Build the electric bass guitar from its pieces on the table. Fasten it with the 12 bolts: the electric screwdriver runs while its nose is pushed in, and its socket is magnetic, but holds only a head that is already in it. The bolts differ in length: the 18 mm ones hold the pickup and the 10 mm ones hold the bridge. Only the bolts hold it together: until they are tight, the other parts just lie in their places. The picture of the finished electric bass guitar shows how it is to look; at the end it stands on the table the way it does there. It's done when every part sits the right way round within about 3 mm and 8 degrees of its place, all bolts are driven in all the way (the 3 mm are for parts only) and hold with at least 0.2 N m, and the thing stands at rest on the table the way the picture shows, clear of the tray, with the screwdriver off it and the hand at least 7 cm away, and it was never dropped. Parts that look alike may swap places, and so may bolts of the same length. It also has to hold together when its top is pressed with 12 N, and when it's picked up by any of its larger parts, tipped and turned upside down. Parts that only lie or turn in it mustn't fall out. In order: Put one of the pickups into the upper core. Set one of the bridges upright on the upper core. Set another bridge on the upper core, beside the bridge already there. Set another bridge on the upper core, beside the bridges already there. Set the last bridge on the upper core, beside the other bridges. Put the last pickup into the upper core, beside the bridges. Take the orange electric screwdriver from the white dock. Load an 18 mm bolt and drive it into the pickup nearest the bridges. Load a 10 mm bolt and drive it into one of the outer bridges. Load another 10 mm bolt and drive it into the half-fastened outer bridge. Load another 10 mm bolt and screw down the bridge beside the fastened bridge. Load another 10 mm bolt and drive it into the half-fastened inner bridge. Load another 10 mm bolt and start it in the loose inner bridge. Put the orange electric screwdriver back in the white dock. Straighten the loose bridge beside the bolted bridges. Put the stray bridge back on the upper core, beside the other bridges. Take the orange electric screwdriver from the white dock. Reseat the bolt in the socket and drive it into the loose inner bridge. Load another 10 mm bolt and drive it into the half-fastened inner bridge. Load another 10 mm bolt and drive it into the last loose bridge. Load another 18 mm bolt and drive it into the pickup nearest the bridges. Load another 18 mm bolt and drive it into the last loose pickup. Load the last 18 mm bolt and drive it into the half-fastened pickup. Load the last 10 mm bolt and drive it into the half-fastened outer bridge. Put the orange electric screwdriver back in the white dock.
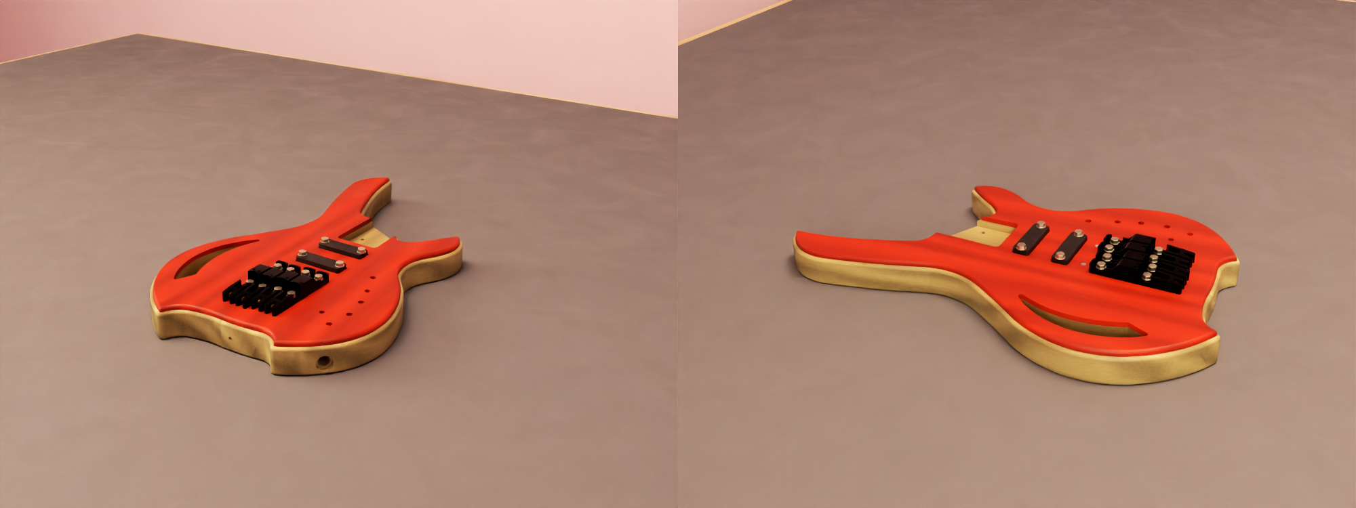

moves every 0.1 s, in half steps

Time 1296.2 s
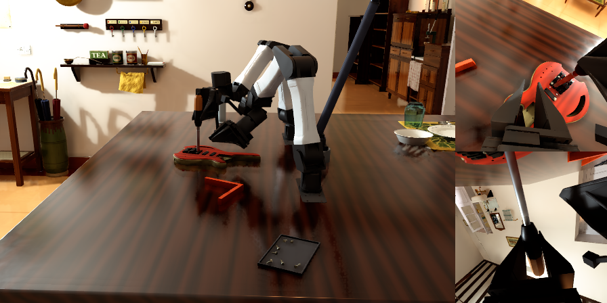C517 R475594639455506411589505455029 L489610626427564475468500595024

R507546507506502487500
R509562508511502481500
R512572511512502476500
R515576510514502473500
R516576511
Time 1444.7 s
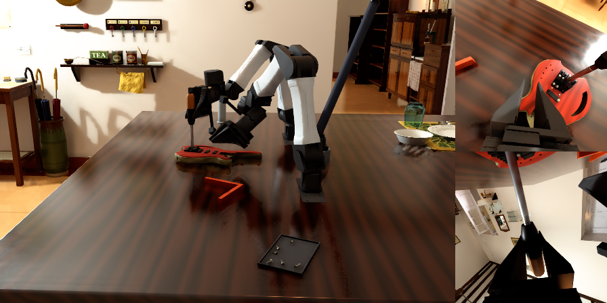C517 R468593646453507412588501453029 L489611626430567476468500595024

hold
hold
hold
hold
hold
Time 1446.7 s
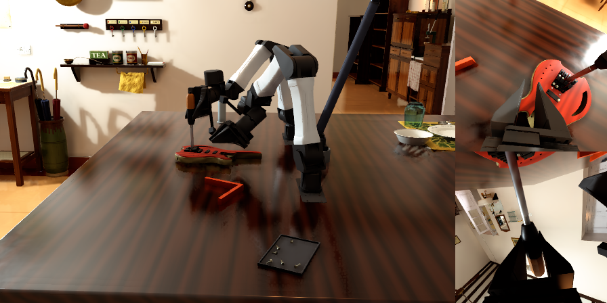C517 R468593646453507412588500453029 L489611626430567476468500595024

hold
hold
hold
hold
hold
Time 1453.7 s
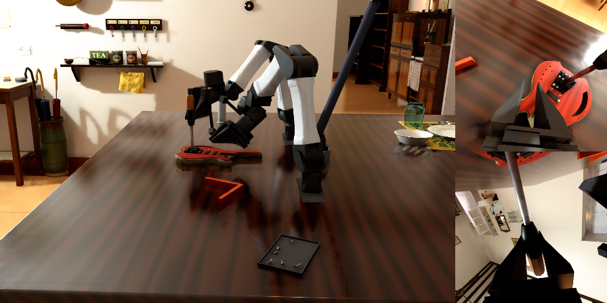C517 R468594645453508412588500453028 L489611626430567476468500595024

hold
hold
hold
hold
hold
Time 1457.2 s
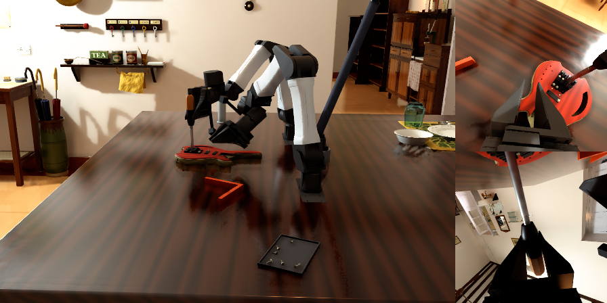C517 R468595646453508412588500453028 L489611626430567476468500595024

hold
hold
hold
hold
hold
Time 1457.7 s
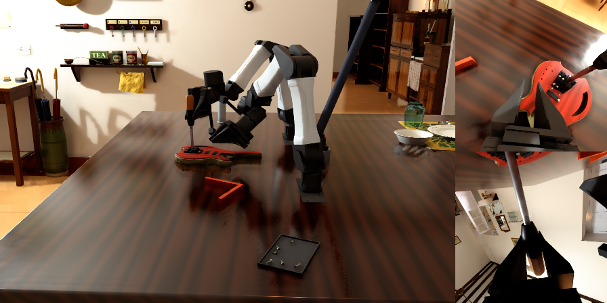C517 R468595646453508412588500453028 L489611626430567476468500595024

hold
hold
hold
hold
hold
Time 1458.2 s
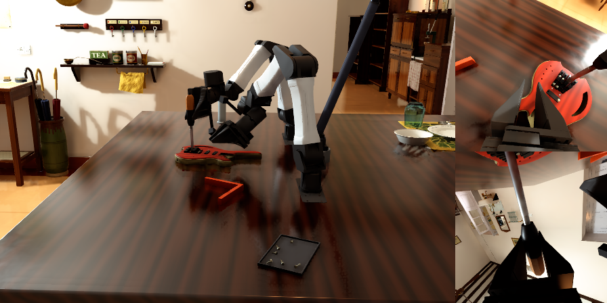C517 R468595646453508412588500453028 L489611626430567476468500595024

hold
hold
hold
hold
hold
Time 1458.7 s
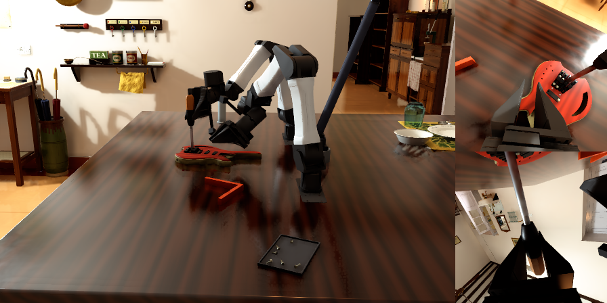C517 R468594646453508412588500453028 L489611626430567476468500595024

hold
hold
hold
hold
hold
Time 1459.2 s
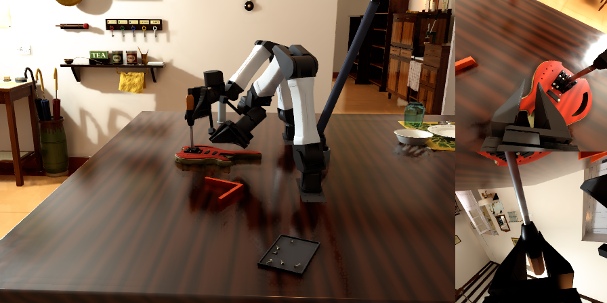C517 R468594646453508412588500452028 L489611626430567476468500595024

hold
hold
hold
hold
hold
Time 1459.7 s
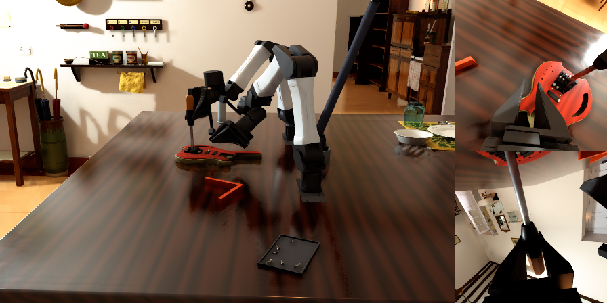C517 R468595646453508412588500453028 L489611626430567476468500595024

hold
hold
hold
hold
hold
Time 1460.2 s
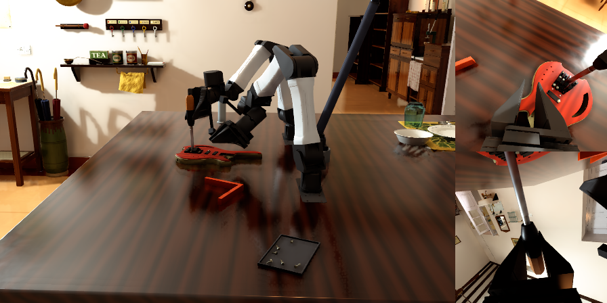C517 R468595646453508412588500453028 L489611626430567476468500595024

hold
hold
hold
hold
hold
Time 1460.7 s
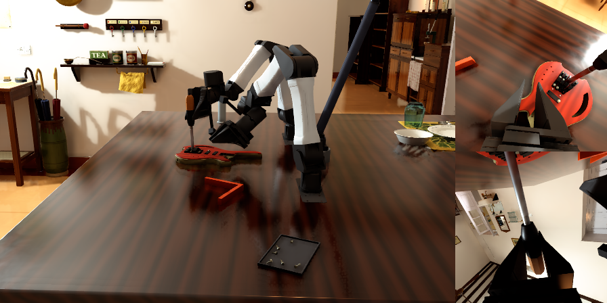C517 R468595646453508412588500453028 L489611626430567476468500595024

hold
hold
hold
hold
hold
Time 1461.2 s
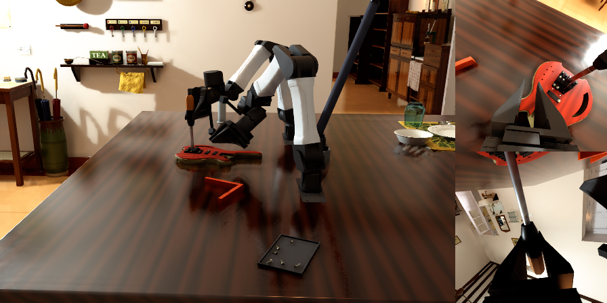C517 R468595646453508412588500453028 L489611626430567476468500595024

hold
hold
hold
hold
hold
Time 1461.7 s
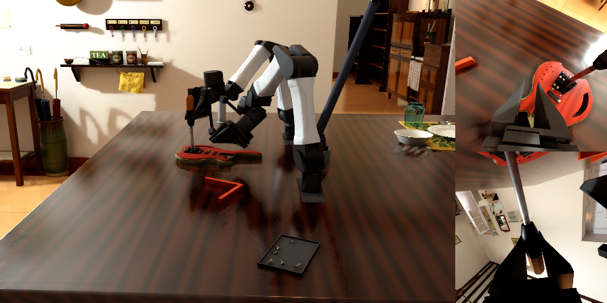C517 R468595646453508412588500453028 L489611626430567476468500595024

hold
hold
hold
hold
hold
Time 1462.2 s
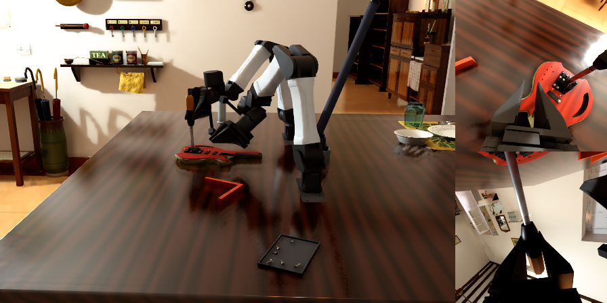C517 R468595646453508412588500453028 L489611626430567476468500595024

hold
hold
hold
hold
hold
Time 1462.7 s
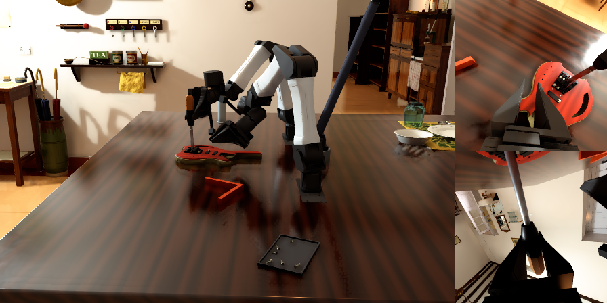C517 R468595646453508412588500453028 L489611626430567476468500595024

hold
hold
hold
hold
hold
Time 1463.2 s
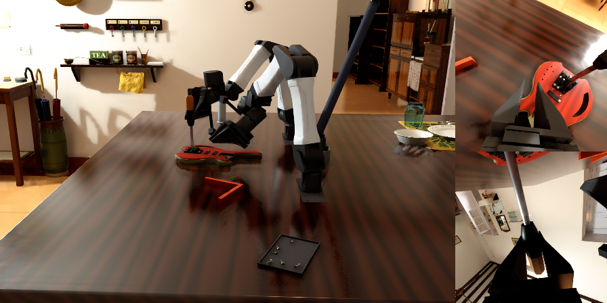C517 R468595646453508412588500452028 L489611626430567476468500595024

hold
hold
hold
hold
hold
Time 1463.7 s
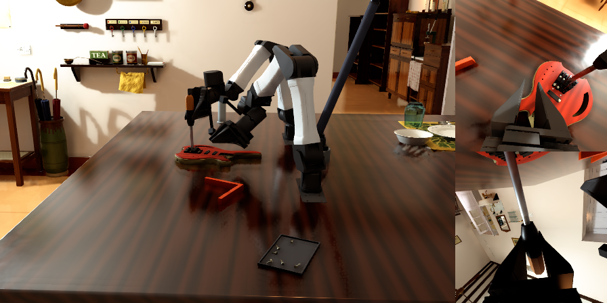C517 R468595646452508412588500452028 L489611626430567476468500595024

hold
hold
hold
hold
hold
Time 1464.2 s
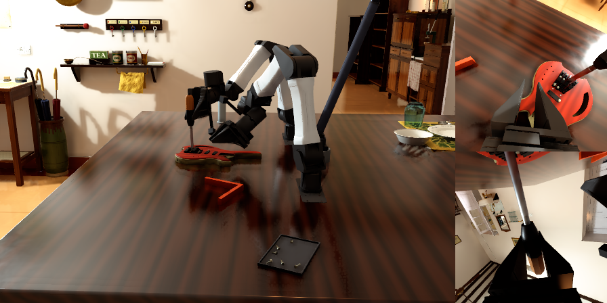C517 R468595646452508412588500452028 L489611626430567476468500595024

hold
hold
hold
hold
hold
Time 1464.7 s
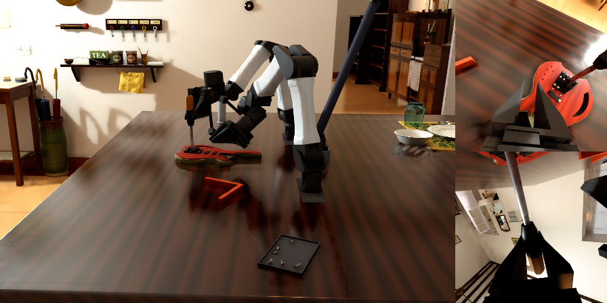C517 R468595646452508412588501452028 L489611626430567476468500595024

hold
hold
hold
hold
hold
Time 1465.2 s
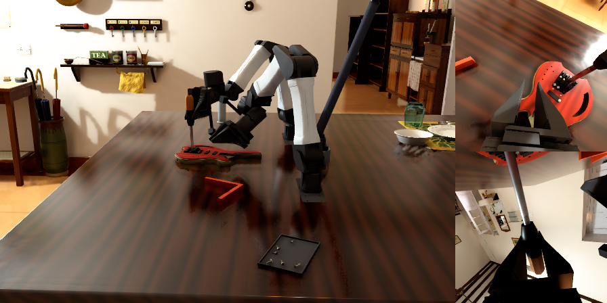C517 R468595646452508412588500452028 L489611626430567476468500595024

hold
hold
hold
hold
hold
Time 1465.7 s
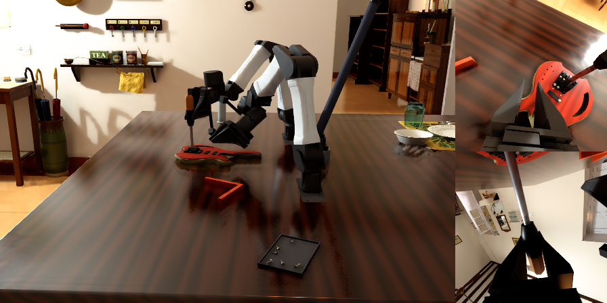C517 R468595646452508413588500452028 L489611626430567476468500595024

hold
hold
hold
hold
hold
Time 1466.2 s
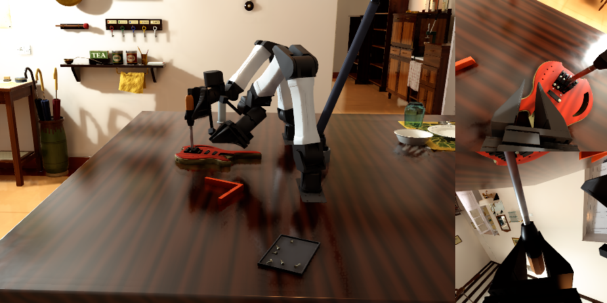C517 R468595646452508413588500452028 L489611626430567476468500595024

hold
hold
hold
hold
hold
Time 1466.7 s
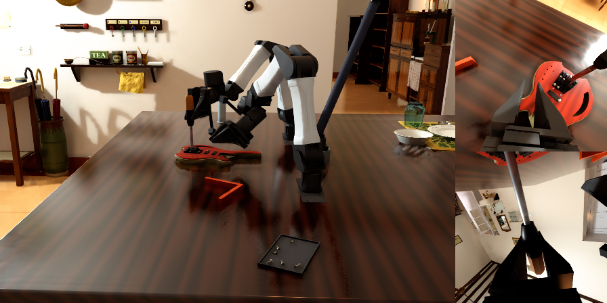C517 R468595646452508413588500452028 L489611626430567476468500595024

hold
hold
hold
hold
hold
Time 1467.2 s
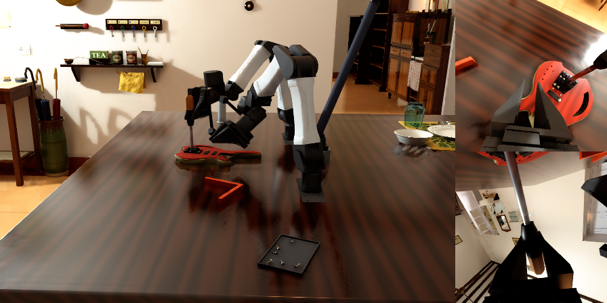C517 R468595646452508413588500452028 L489611626430567476468500595024

hold
hold
hold
hold
hold
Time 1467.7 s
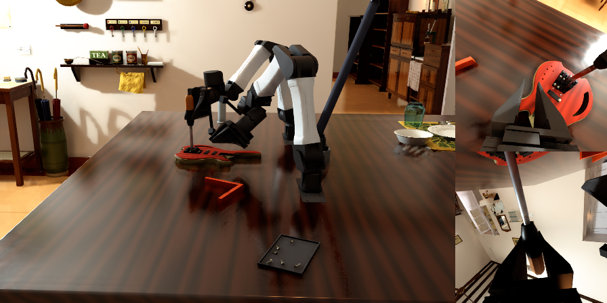C517 R468595646452508413588500452027 L489611626430567476468500595024

hold
hold
hold
hold
hold
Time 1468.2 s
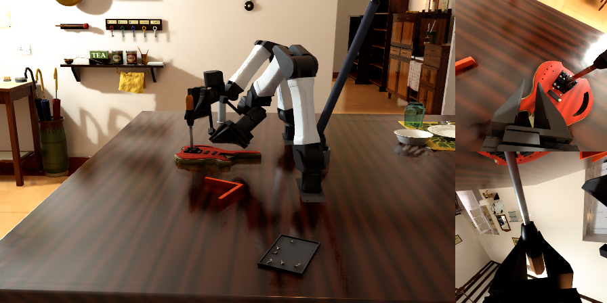C517 R468595646452508413588500452027 L489611626430567476468500595024

hold
hold
hold
hold
hold
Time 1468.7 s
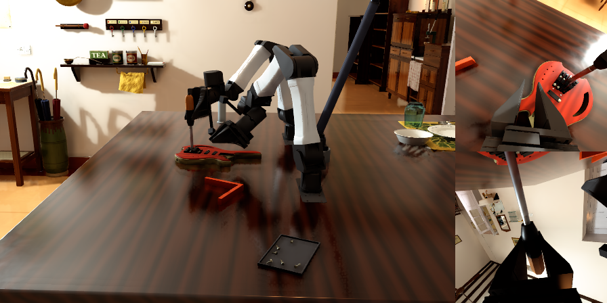C517 R468595646452508413588501452027 L489611626430567476468500595024

hold
hold
hold
hold
hold
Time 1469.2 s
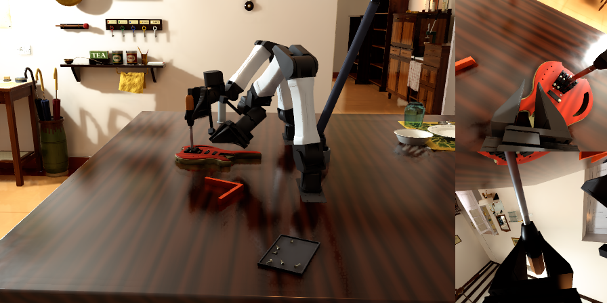C517 R468595646452508412588500452027 L489611626430567476468501595024

hold
hold
hold
hold
hold
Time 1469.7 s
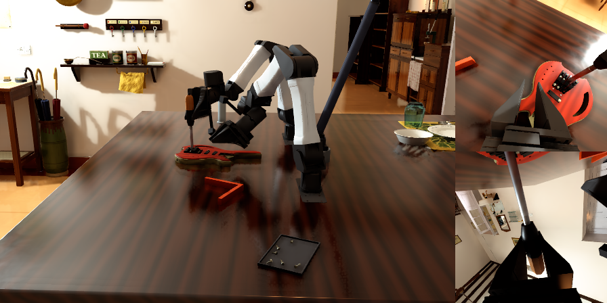C517 R468595646452508413588500452027 L489611626430567476468501595024

hold
hold
hold
hold
hold
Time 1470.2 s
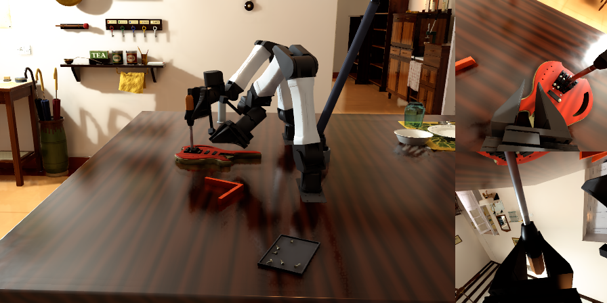C517 R468595646452508413588500452027 L489611626430567476468501595024

hold
hold
hold
hold
hold
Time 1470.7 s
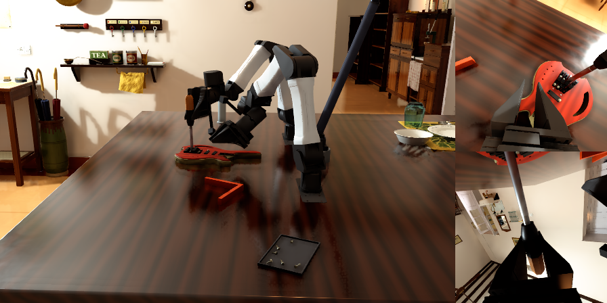C517 R468595646452508413588500452027 L489611626430567476468501595024

hold
hold
hold
hold
hold
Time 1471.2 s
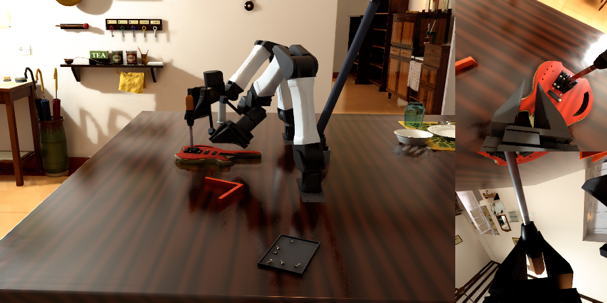C517 R468595646452508413588500452027 L489611626430567476468501595024

hold
hold
hold
hold
hold
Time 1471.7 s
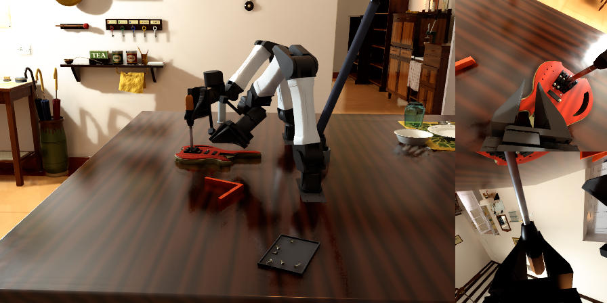C517 R468595646452508413588500452027 L489611626430567476468501595024

hold
hold
hold
hold
hold
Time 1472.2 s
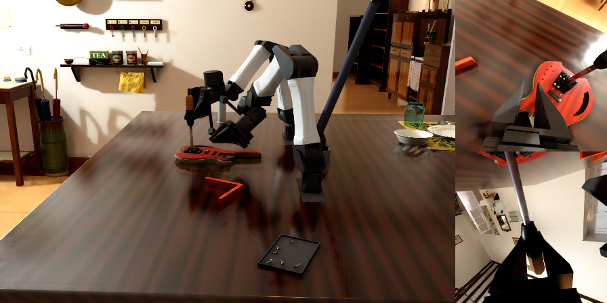C517 R468595646452508413588500452027 L489611626430567476468501595024

hold
hold
hold
hold
hold
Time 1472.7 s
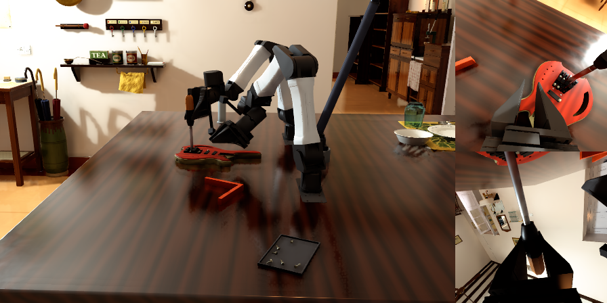C517 R468595646452508413588500452027 L489611626430567476468501595024

hold
hold
hold
hold
hold
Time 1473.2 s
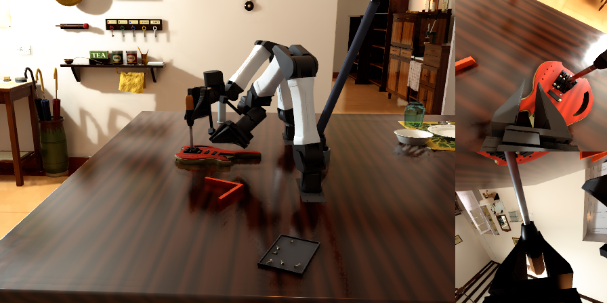C517 R468595646452508413588500452027 L489611626430567476468501595024

hold
hold
hold
hold
hold
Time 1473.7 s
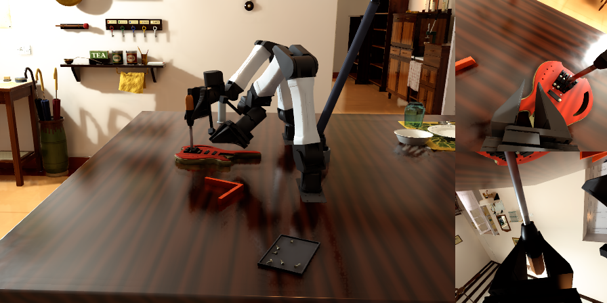C517 R468595646452508413588500452027 L489611626430567476468501595024

hold
hold
hold
hold
hold
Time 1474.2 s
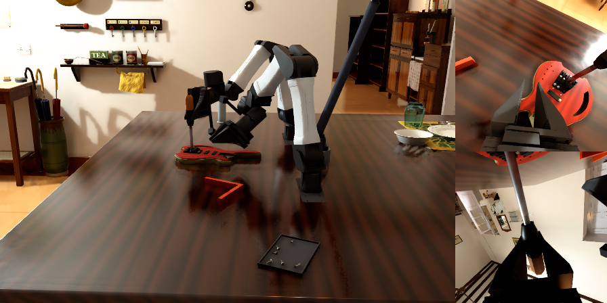C517 R468595646452508413588500452027 L489611626430567476468501595024

hold
hold
hold
hold
hold
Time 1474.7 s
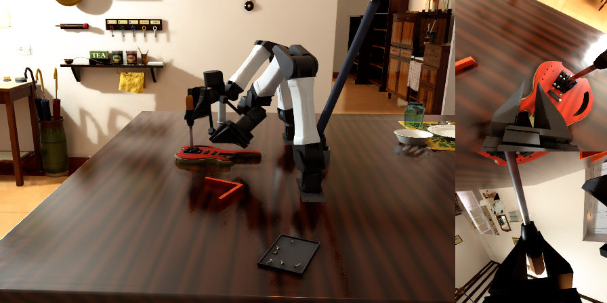C517 R468595646452508413588500452027 L489611626430567476468501595024

hold
hold
hold
hold
hold
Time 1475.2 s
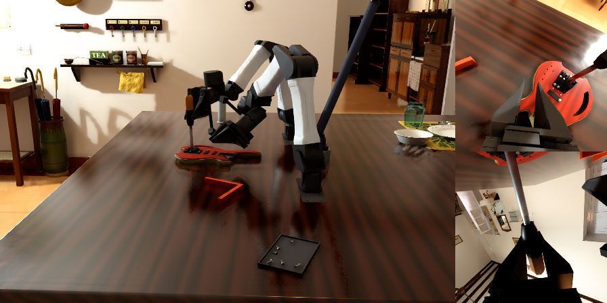C517 R468595646452508413588500452027 L489611626430567476468501595024

hold
hold
hold
hold
hold
hold
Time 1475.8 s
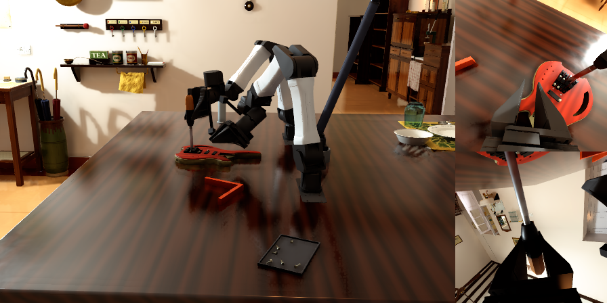C517 R468595646452508413588500452027 L489611626430567476468501595024

hold
hold
hold
hold
hold
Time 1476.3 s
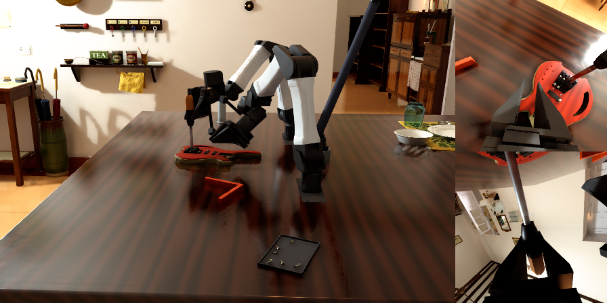C517 R468595646452508413588500452027 L489611626430567476468501595024

hold
hold
hold
hold
hold
